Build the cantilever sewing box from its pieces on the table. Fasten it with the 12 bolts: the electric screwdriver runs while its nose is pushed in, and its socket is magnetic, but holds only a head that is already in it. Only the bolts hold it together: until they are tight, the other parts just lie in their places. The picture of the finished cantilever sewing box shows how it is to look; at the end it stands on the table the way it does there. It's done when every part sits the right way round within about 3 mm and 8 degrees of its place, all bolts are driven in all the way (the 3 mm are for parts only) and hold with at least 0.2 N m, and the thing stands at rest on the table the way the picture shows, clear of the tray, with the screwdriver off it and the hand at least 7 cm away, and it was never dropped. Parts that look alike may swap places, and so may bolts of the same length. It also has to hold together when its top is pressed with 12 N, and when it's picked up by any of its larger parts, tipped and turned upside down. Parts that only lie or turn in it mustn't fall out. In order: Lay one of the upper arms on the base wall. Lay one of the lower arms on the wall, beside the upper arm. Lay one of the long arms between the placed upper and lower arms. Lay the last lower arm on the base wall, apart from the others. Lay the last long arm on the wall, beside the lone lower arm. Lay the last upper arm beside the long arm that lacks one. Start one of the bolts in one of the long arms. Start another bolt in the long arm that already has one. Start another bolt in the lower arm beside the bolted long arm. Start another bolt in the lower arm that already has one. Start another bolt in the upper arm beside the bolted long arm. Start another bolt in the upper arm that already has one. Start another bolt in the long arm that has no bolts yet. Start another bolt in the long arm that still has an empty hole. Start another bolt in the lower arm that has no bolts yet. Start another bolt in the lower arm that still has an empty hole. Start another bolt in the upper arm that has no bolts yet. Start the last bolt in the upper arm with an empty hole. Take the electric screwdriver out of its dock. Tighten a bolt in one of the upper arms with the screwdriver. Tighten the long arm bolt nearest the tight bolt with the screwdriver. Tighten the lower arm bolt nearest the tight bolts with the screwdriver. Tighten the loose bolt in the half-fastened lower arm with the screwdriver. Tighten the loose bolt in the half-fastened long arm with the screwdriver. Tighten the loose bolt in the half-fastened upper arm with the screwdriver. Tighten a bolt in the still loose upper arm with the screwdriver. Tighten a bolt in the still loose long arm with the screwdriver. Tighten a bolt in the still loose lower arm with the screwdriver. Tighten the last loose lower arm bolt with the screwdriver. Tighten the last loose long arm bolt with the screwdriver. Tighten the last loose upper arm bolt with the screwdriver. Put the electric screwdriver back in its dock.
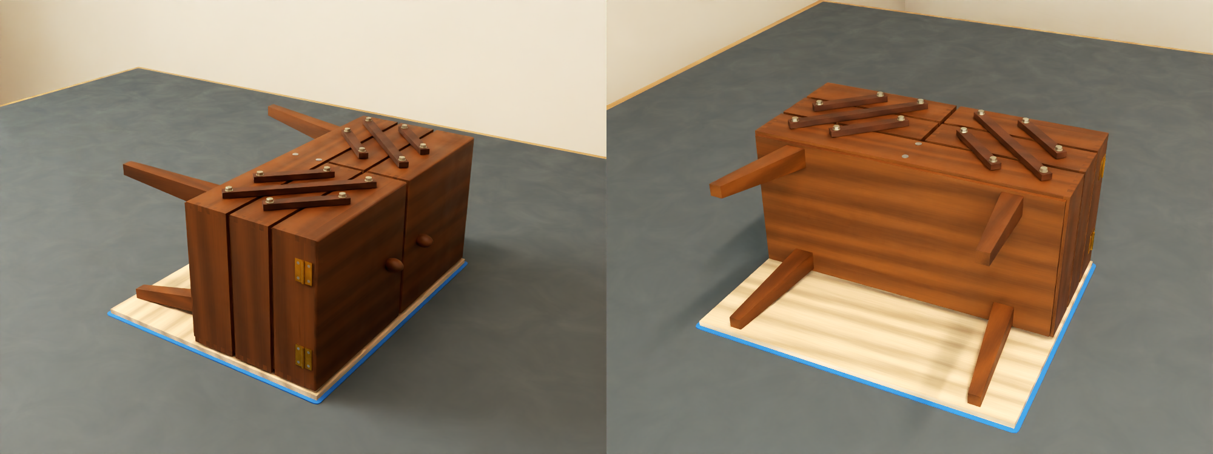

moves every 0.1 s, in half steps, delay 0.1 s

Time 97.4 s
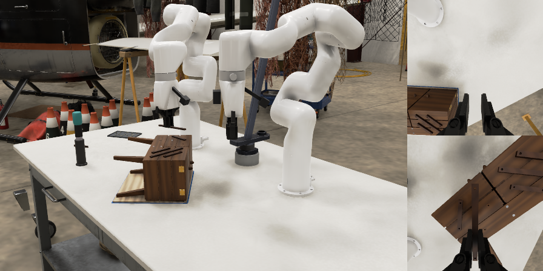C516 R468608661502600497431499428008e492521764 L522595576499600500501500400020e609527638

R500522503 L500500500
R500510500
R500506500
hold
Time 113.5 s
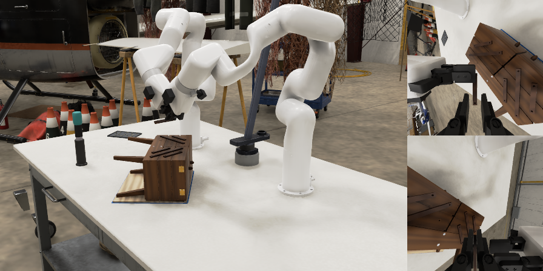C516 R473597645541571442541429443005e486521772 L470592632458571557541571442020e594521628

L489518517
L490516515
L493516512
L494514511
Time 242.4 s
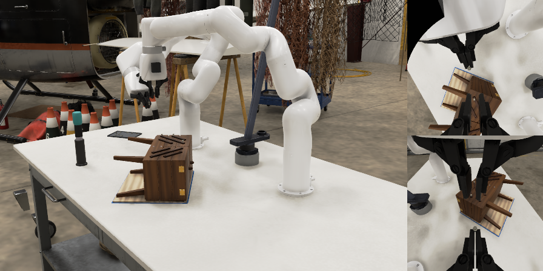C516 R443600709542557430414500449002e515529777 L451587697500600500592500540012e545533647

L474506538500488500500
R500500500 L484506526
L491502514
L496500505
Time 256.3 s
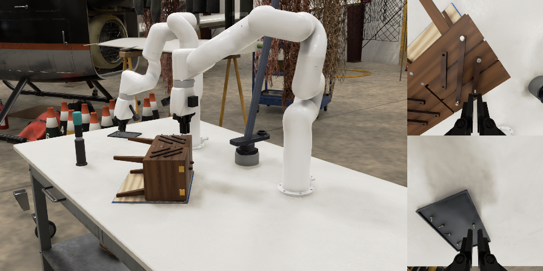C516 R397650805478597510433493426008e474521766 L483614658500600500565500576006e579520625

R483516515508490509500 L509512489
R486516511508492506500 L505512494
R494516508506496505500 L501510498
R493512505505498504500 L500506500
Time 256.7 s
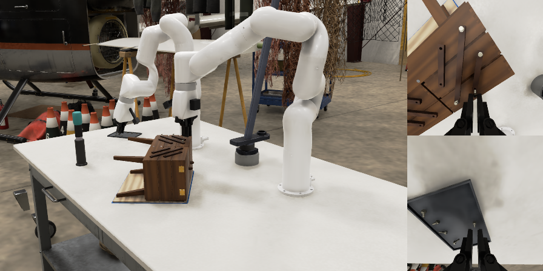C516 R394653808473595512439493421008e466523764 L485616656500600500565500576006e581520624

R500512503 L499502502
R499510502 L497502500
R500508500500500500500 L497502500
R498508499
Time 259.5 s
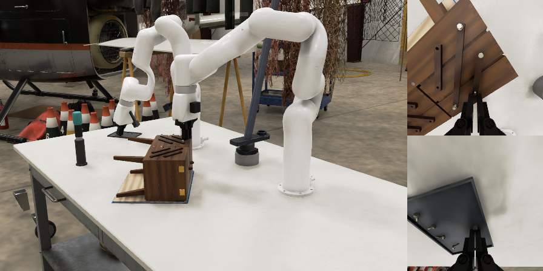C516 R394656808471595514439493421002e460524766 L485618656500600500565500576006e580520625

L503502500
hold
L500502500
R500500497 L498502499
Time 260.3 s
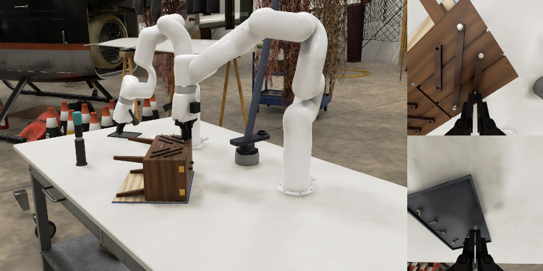C516 R394653808472595514440494421002e463523764 L485618656500600500565500576006e580520625

R500456500 L502502501
R506464499 L498502499
R504474498 L500502497
R500482500 L503502497
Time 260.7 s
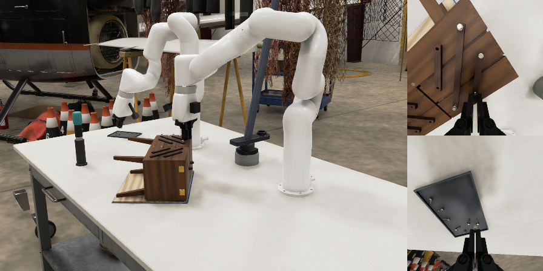C516 R394645808472595514439493421002e475521767 L485619656500600500565500576006e580520625

L503502500
R500496500 L500504500
hold
R500500500
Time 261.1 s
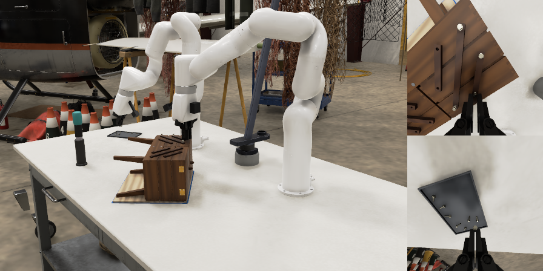C516 R394644808472595514439493421002e478521767 L485619656500600500565500576006e580520625

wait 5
L500502500
hold
L501502498
hold
L504502498
L503502500
hold
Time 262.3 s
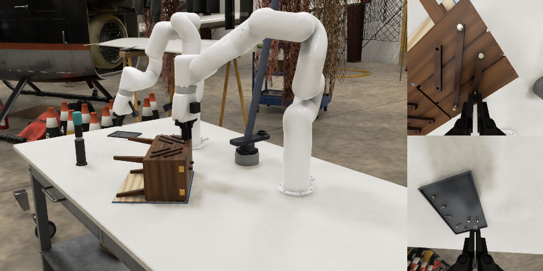C516 R394644808472595513440493421002e478521767 L485619656499600500565500576006e580520625

hold
L500502500
L500502497
L501502496
L503502497
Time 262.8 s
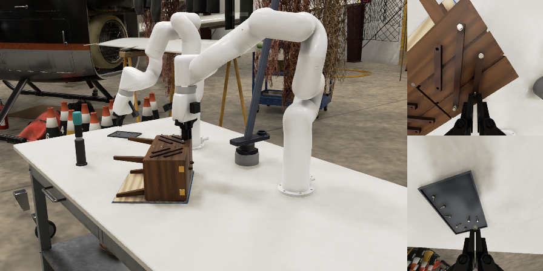C516 R394644808472595513440493421002e478521767 L485619656500600500565500576006e580520625

L504502498
L503502500
hold
L500502500
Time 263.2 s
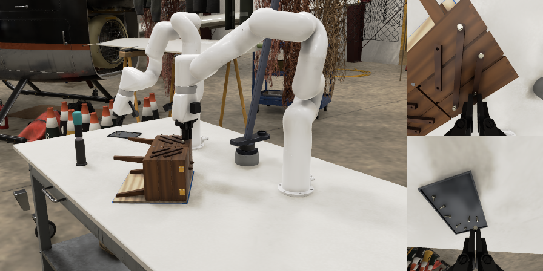C516 R394644808472595513440493421002e478521767 L485619656499600500565500576006e580520625

hold
L501502498
L503502497
L504504498
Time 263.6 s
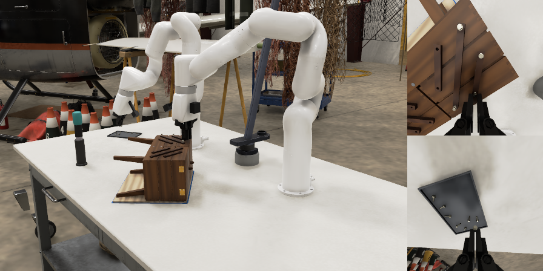C516 R394644808472595513440493421002e478521767 L485619656500600500565500576006e580520625

hold
hold
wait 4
L503504497498516499500
L498504496498540499500
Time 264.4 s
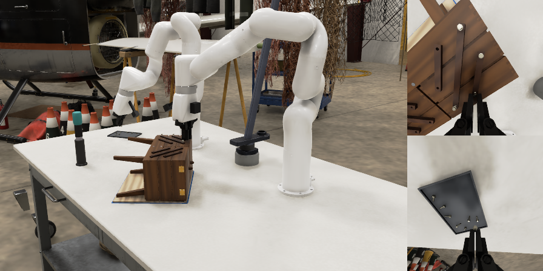C516 R394644808472595513440493421002e478521767 L485619656499600500565500576006e580520625

L494504495500568497500
L491504495500594497500
L488504496499608502500
L488504498499612502500
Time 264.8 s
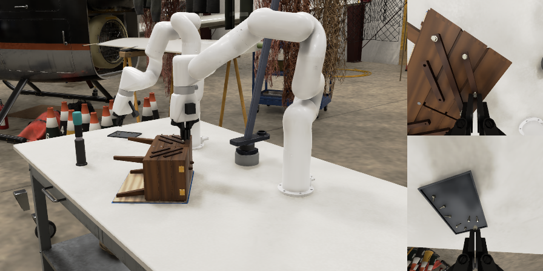C516 R394644808472595514440493421002e478521767 L483619655500600501592499540006e579520625

L486504501499616502500
L487504503499616502500
L489506507500616500500
L491506508500616500500
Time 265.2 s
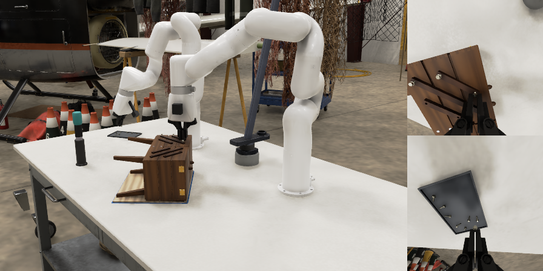C516 R394644808472595513440493421002e478521767 L481619656500600500592500460006e576520626

L492506509500618500500
L497506510500614500500
L498506512500614500500
L501506511500618500500
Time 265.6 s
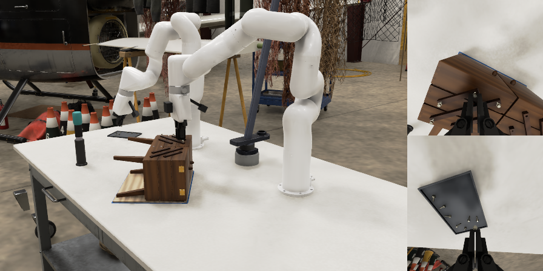C516 R394644808472595513440493421002e478521767 L479619658500600500532500405006e574520627

L504506511500616500500e497500495
L506506512500616500500
L510506510501614498500
L511506509501618498500
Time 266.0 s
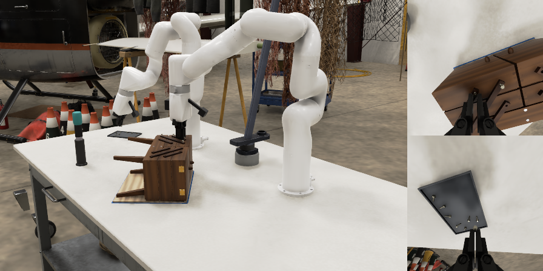C516 R394644808472595513440493421002e478521767 L479619660499600500451499413006e574520626

L512506507501618498500
L513506506500616500500
L514506501500614500500
L516506500501616498500
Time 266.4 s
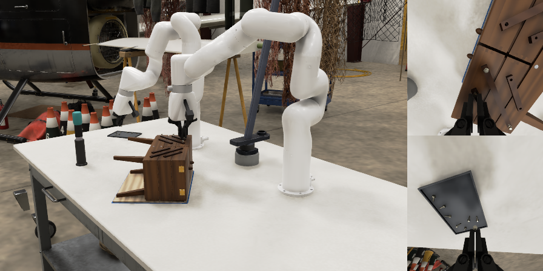C516 R394644808472595513440493421002e478521767 L482619662499600500402499479006e575520625

L514506496500616497500
L513506493498614499500e503500487
L511504493498590499500
L505502497500554497500
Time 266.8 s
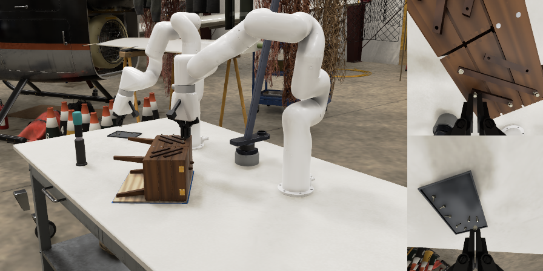C516 R394644808472595513440493421002e478521767 L484619662499600500419499558006e577520623

L501498498500524497500
hold
L500496500
hold
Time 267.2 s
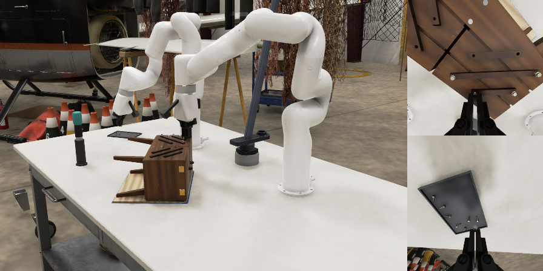C516 R394644808472595513440493421002e478521767 L485619661500600500436500577006e577520622

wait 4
L500500500
L500504500500502500500
L503504497500520500500
L504506495500544500500
L505504494500556500500
L505504494500558500500
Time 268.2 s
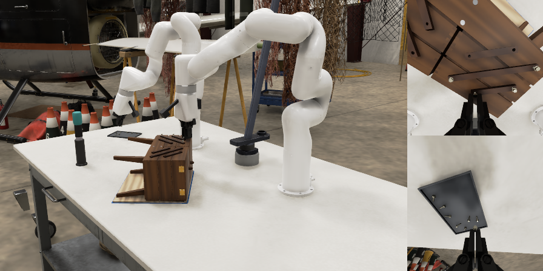C516 R394644808472595513440493421002e478521767 L485619660500600500448499586006e578520622

L504504493500558500500
L504502493498556499514
L502502494498536499506
L501502498498514499500
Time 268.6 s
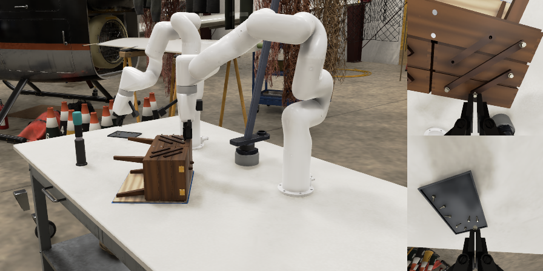C516 R394644808472595513440493421002e478521767 L486619659499600501487499599006e578520620

hold
hold
hold
hold
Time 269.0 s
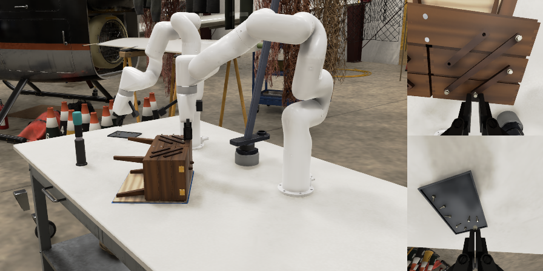C516 R394644808472595513440493421002e478521767 L486619659500600500494500600012e578520621

hold
hold
hold
hold
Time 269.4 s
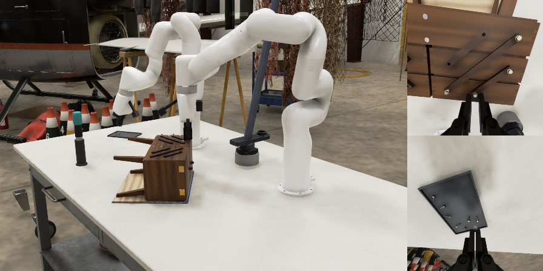C516 R394644808472595513440493421002e478521767 L486619659500600500494500600012e578520621

hold
R502496494497500497500 L500492500
R508492481494500495500 L497478500500496500500
R515482463486502491500 L495466503502476501500
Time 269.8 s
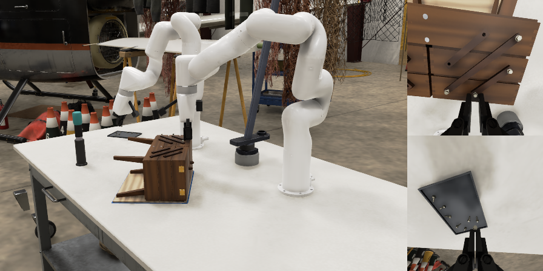C516 R394644808472595513439493421002e479521767 L486619659500600500494500600012e578520620

R528472443477506484500 L491466508500446500500
R537462429471508479500 L490472512500420500500
R541456418467508473500e571510517 L487476516500406500500
R542452410464508471500 L486478514501398498500
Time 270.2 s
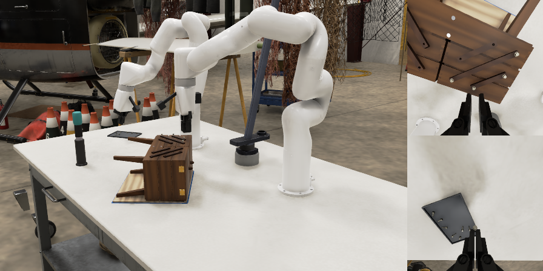C516 R399639797482598500436488424002e491521769 L484612661499600500459499591012e579520621

R543450409463508470500 L486476517501398498500
R546450406463508470500 L486476514500396500500
R544450405466508469500 L489476514500396500500
R544450405464508468500 L487476516500396500500
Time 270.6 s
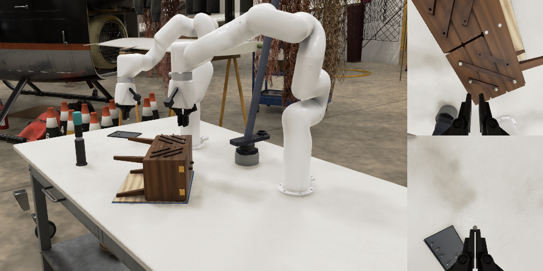C516 R409629778500597476428484432002e502523772 L481607664500600501408499540012e578520623

R546454406465506467500 L486476514500396500500
R544452405465506467500 L486478517500396500500
R544452405465506467500 L485478516500396500500
R543450409465506467500 L483478517500398500500
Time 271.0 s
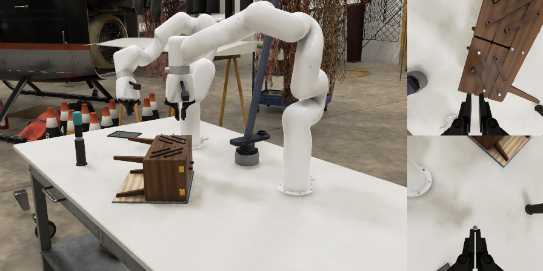C516 R418619758519587455422486440002e504524773 L479602667499600500406499465012e576520626

R545450407467506465500 L482478519501396498500
R545452407468506466500 L481478520501396498500
R546456409470506468500 L479478522500396500500
R546460411473504470500 L478480524500396500500
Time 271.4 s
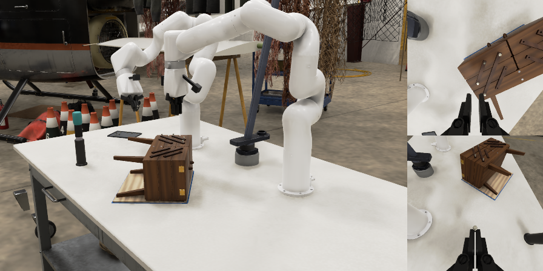C516 R427609740535569436416492446002e503524775 L475597671500600501455500411012e572521629

R544462415476502473500 L477478525500394500500
R542470423482502480500e515508517 L476480527500396500500
R541480428489502488500 L471482533500396500500
R536490434494502495500 L467484535500396500500
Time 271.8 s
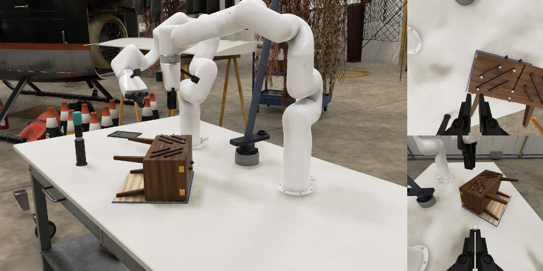C516 R437601722545550426415499448002e504525776 L470593676499600500529501404012e567522632

R529494446497502497500 L465486536500398500500e465514536
R519498461 L460484542500396500500
R512500476 L458484548500396500500
R506500487 L452484549500398500500
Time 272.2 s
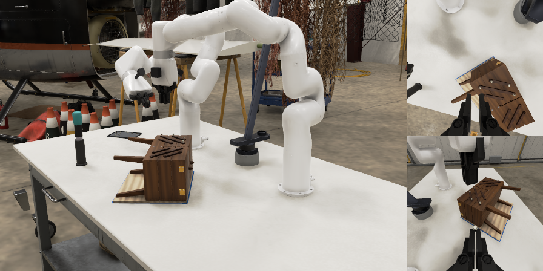C516 R443600711545547425414500449002e509527779 L462590684500600500587500451012e560524639

L453484555500398500500
L452490556500402500500
L450494558500412500500
L455500551500434500500
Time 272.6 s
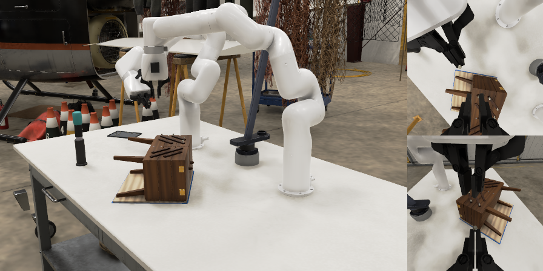C516 R443600709545547424414500449002e510527779 L453586695500600500598500522012e549532649

L468506546500468500500
L475504537500488500500
L487506523
L494504513
